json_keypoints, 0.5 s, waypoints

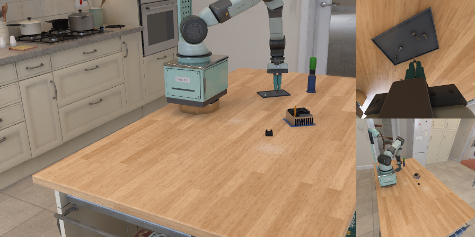R 274 322 50, 9 -17 -98, 88 48 0, 6. Camera 955 -1665 642, -51 79 -34, 85 53 -4
{"arm": {"points": [263.4, 341.6, 167.7, 262.7, 315.2, 49.9, 285.9, 327.8, 49.9]}}

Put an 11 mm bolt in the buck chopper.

{"arm": {"points": [303.9, 308.5, 213.8, 322.8, 249.2, 110.7, 341.0, 258.4, 110.7]}}
